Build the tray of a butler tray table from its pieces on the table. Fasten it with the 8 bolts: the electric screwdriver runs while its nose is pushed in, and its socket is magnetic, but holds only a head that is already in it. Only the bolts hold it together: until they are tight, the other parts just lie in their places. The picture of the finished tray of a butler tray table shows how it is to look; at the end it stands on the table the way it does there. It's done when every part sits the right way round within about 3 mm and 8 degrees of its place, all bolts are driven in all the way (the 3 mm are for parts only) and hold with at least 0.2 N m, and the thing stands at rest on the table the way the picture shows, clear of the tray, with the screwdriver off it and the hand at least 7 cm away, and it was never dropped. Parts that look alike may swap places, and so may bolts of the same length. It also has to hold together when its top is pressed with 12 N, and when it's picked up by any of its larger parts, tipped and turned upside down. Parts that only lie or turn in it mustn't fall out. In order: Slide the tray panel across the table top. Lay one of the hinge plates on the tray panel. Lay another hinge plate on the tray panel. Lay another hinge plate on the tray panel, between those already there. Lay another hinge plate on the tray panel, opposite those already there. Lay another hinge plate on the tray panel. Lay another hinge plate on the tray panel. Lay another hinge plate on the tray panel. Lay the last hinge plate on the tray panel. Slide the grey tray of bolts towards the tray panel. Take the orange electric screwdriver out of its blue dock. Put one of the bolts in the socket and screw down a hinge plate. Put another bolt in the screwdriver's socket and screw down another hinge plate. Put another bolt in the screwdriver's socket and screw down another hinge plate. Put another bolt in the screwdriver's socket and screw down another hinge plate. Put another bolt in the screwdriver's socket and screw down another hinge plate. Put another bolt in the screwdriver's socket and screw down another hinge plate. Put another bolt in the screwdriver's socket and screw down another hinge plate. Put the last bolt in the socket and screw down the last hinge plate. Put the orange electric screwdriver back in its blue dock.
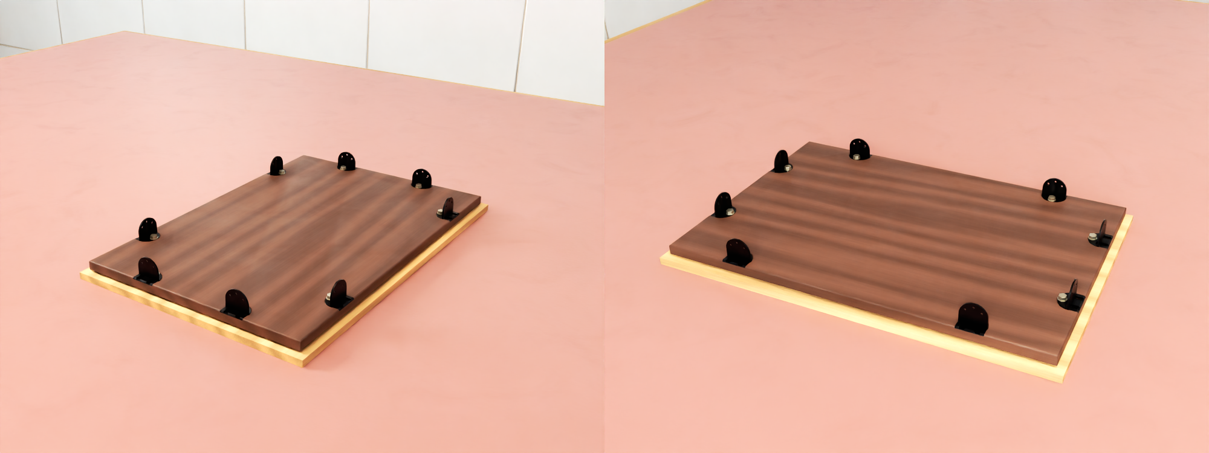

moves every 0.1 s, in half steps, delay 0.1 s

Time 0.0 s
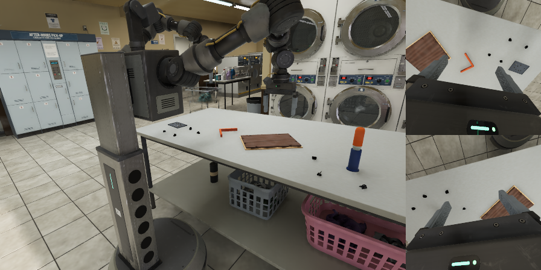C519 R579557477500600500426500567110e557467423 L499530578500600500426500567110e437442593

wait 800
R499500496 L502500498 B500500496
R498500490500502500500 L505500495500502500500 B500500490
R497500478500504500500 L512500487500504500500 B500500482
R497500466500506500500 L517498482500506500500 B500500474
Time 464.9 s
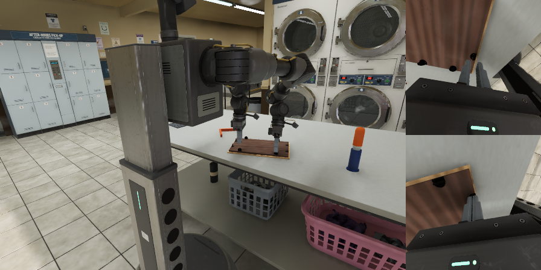C519 R588616507486593466467463413000e599513483 L544607524500600500465500406014e506509561

R500502498519500492500
R500502498525500490500
R500504498528500490500e535486443
R499504496528500490500
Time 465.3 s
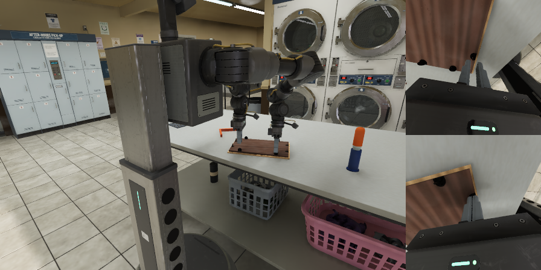C519 R588616507492597479465478409000e604511476 L544607524500600500465500406014e506509561

R499504496526500490500
R500504498523500493500
R500502498517500494500
R500502498510500498500
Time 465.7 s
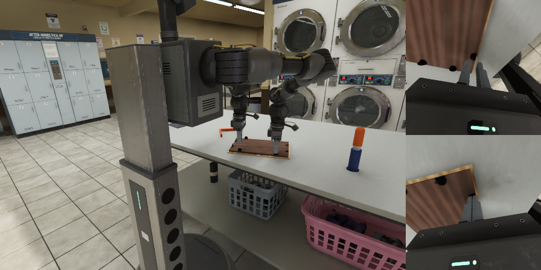C519 R588617507499600498464497407000e609510466 L544607524500600500465500406014e506509561

R500502500504500499500
hold
hold
hold
hold
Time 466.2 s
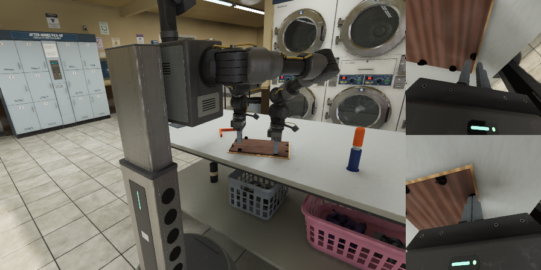C519 R588617507500600501464501407000e611510463 L544607524500600500465500406014e506509561

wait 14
R500502500500500500514
hold
hold
hold
hold
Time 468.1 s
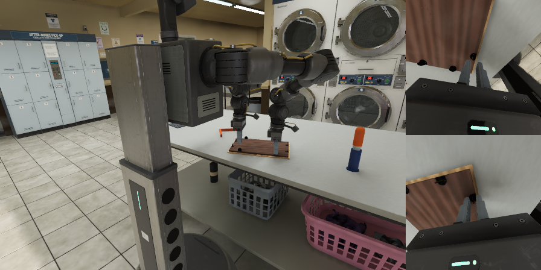C519 R588617507500600501464501407014e610510463 L544607524500600500465500406014e506509561

hold
R498496500
R498494500
R498486500
R500474500
R498464500
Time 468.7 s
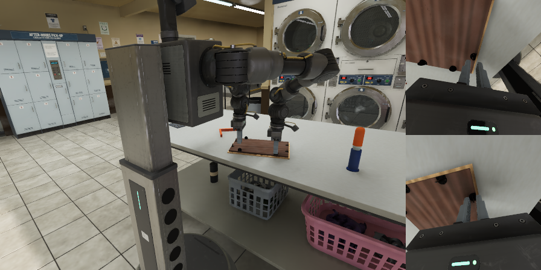C519 R588616507500600501464500407014e611509463 L544607524500600500465500406014e506509561

R498462500
R500466500
R500474500
R500484502
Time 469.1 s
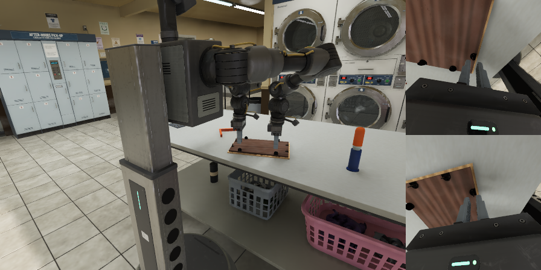C519 R588609507500600501464501407014e611505462 L544607524500600500465500406014e506509561

hold
R500498500
hold
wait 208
L497500505500498500497
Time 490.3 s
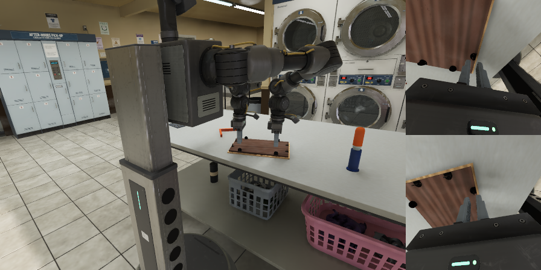C519 R588607507500600501464500407014e611503461 L544607524500600500465500406014e506509561

L490500512500496500507
L481500527500494500500
L469502546502492498500
L457504567503486495500
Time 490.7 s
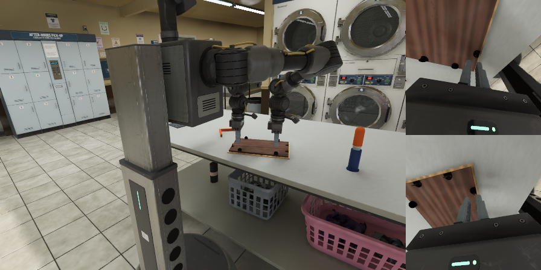C519 R588607507500600501464501407014e611503461 L541607529501600500468500405011e503509566

L448504581503484495500
L445504586503482495500
L444504588503482495500
L443504586503480495500
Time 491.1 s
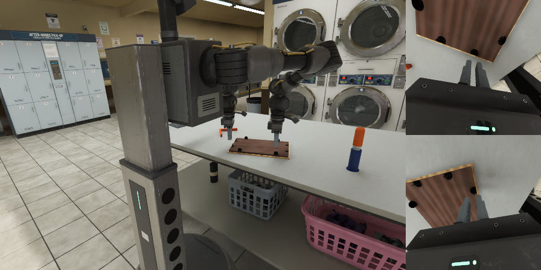C519 R588607507500600501464500407014e611503461 L532608543504600502479503402011e494508577

L443504586503480495500
L444504588503480495500
L446504588503482495500e423492552
Re498496502 L448504587503482495500
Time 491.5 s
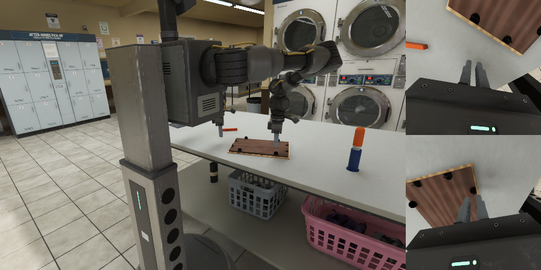C519 R588607507500600501464500407014e611503461 L521608561507600505493505400011e478508590

L450504587503482495500
L448500587503482493500
L443506586503480493500
L445504584503480493500
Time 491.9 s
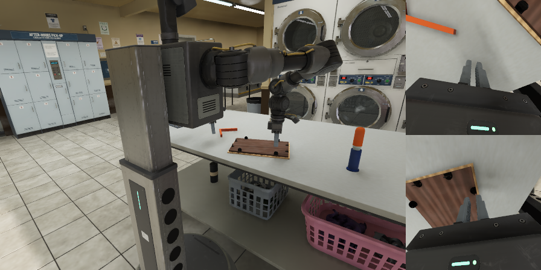C519 R588607507500600501464501407014e611503462 L510609579510599508505507400011e462507599

L447502585503482493500
L448500587501482494500e415494521
L446500590501482494500
L444500588503482493500
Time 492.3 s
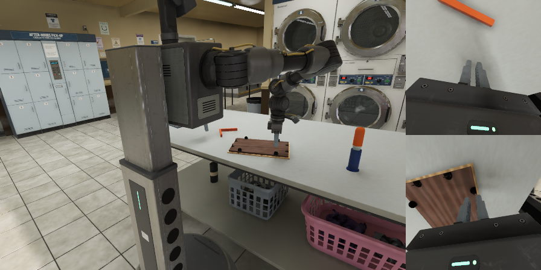C519 R588607507500600501464500407014e611503462 L499610596514599510519508402011e444507605

L445498592503482493500
L446498590501482494500
L446498590501480494500e433498501
L445500586502480491500
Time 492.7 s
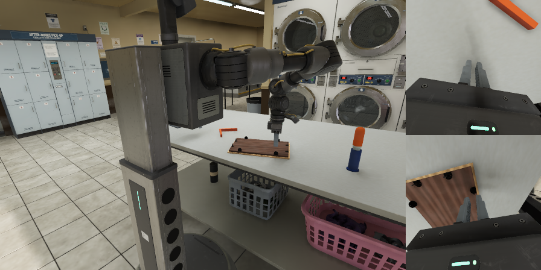C519 R588607507500600501464500407014e611503461 L488610615516598513532507405011e427507607

L445504584502482491500
L442506582500482492500
L442500589500482492500
L442498589500482492500e462500494
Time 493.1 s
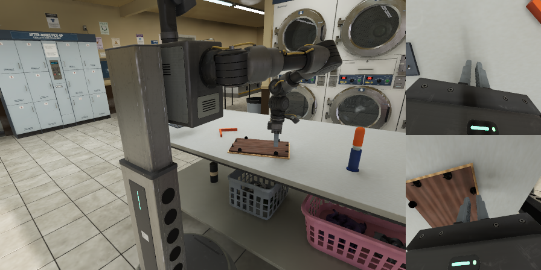C519 R588607507500600501464500407014e611503462 L477610632520597516544505411011e415508606

Re500502500 L446498590502482491500
L445498592502482491500
L442504589501482494500
L445500586500482492500
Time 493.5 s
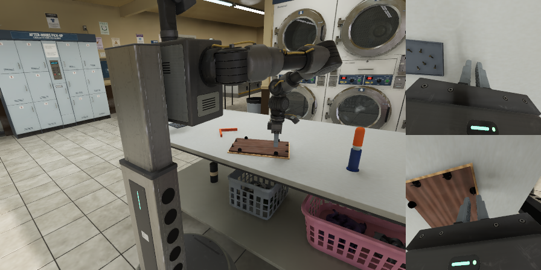C519 R588607507500600500464500407014e611503462 L466610650524595519555503417011e408510605

L452504570501484494500
L463502557501488494500
L478500538501492496500
L487498523
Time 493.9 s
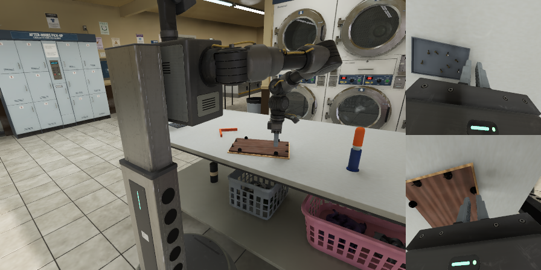C519 R588607507500600501464500407014e611503462 L457611664526594521563500423011e408513605

hold
hold
L500500500
hold
hold
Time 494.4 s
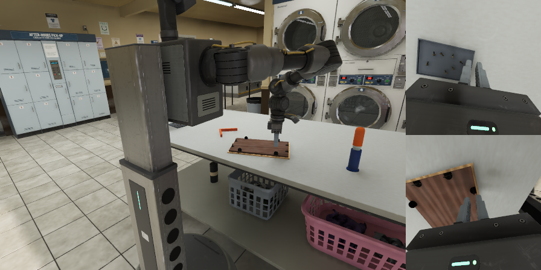C519 R588607507500600501464500407014e611503462 L455610666526594522564500423011e408513605

hold
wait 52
L500506500
L500514500500498500500
L500522502
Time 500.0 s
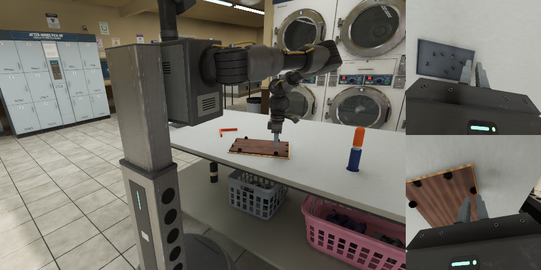C519 R588607507500600501464500407014e611503462 L455611666526594522564500423011e408513605

L498528502
L500532500
L500532498
L500524498
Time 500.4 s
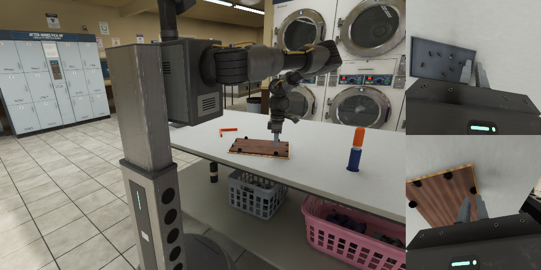C519 R588607507500600501464500407014e611503462 L455617666526594522565500424011e410517605

L500518498
L500510500
L502506500
hold
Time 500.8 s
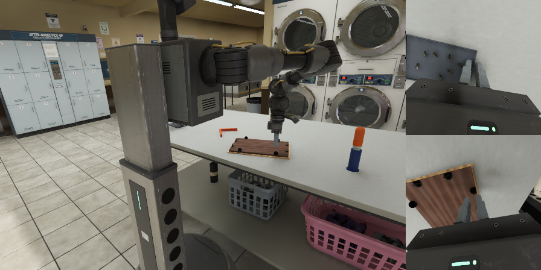C519 R588607507500600501464500407014e611503462 L455620666526594522565500424011e412520605

hold
L500500500500500500489
hold
hold
hold
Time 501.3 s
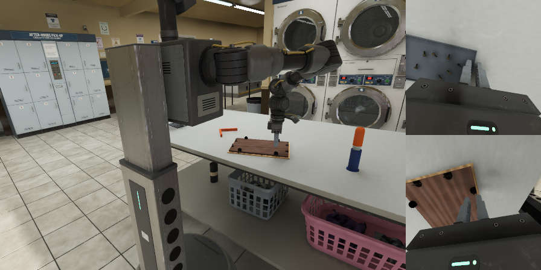C519 R588607507500600501464500407014e611503462 L455621666526594522565500424004e412520605

hold
hold
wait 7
L502498498
L503498497
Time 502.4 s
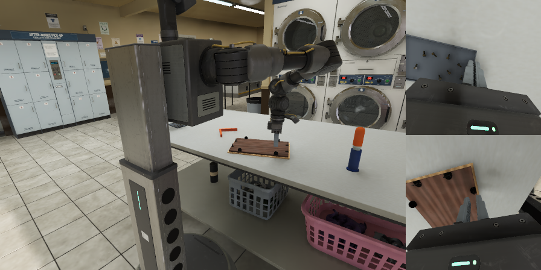C519 R588607507500600501464500407014e611503462 L456621666526594522565500424003e412520605

L507498492
L511500485
L517500476
L525500466e494490501
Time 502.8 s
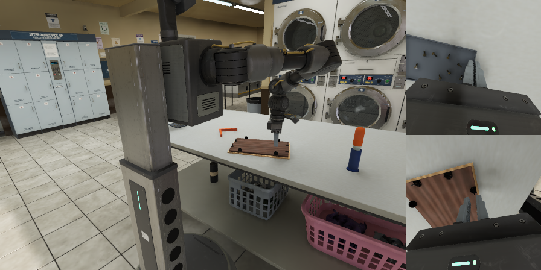C519 R588606507500600500464500407014e611503462 L456621665525594523565501424003e411520605

L533500456
L538500449
L541498444
L540496442
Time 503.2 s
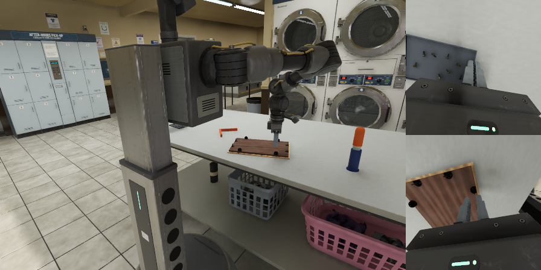C519 R588607507500600500464500407014e611503462 L460621660525594523565502424003e410518605

L542496440
L546494441
L545494443497500497500
L541496444
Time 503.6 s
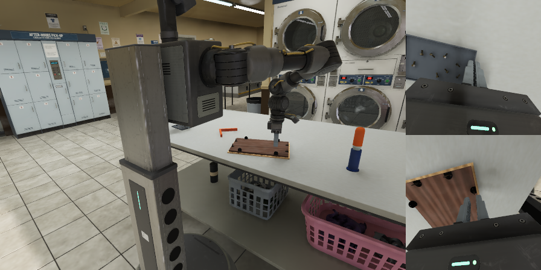C519 R588607507500600500464500407014e611503461 L468621648525594523565501424003e409517605

L537496445
L540498442
L539500444e517498502
L536500451
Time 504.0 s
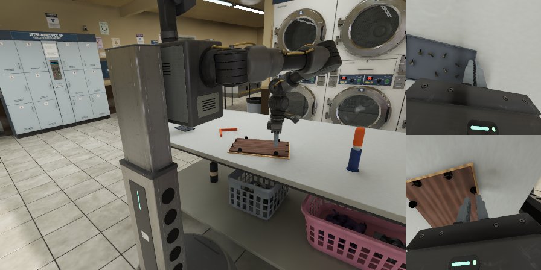C519 R588607507500600500464500407014e611503461 L473621640525594523565501424003e410517605

L535500453
L532500458
L526500468
L521500473
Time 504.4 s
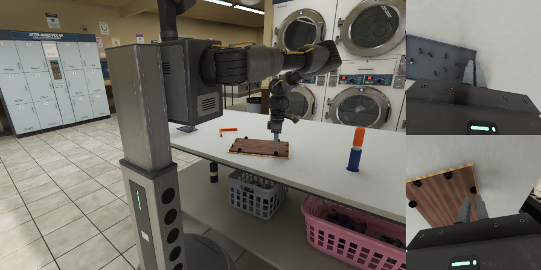C519 R588607507500600500464500407014e611503462 L478621633525594523565501424003e413517605

hold
L511500485
hold
hold
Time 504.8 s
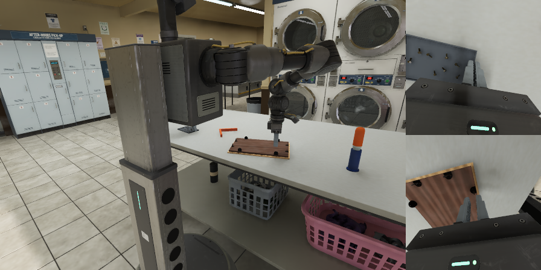C519 R588607507500600500464500407014e611503462 L480621630526594523565501424003e414517605

hold
hold
hold
L505500495498500498514
L505500495498500498508
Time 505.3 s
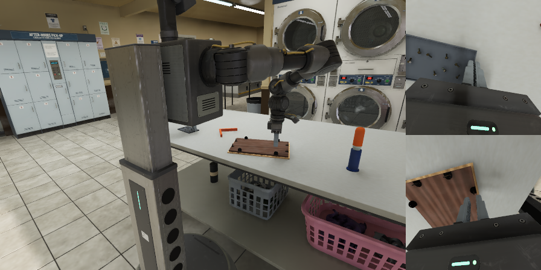C519 R588606507500600501464500407014e611503461 L480621630525594522565501424003e414517605

hold
hold
hold
L500500500
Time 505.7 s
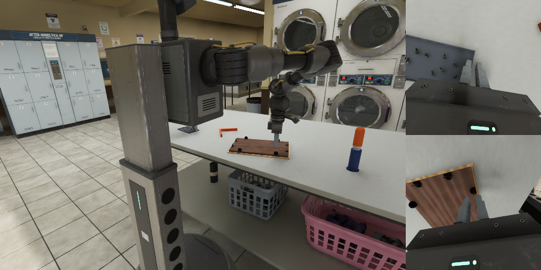C519 R588607507500600501464500407014e611503461 L481621629526594522565500424011e414518605

hold
L500496500
L498492500
L498480500
